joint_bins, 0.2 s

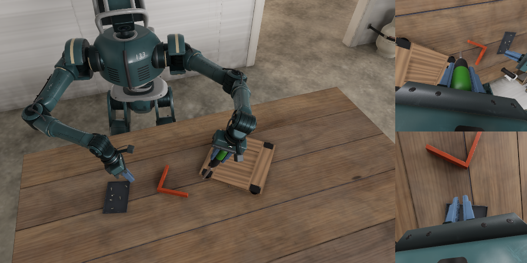R joints 76 26 -85 88 -96 66 -48, 510 -10 846, 10 39 -91, 94 27 21, 10. L joints 90 44 -73 55 -79 105 4, 557 335 997, -9 -33 -94, -18 -92 34, 32. Torso joints 340. Base. Camera 1207 192 1847, -68 7 -73, 10 100 0

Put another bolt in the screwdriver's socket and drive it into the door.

130 129 125 127 128 133 101 23 132 134 121 121 111 128 110 0 128 128 128 128
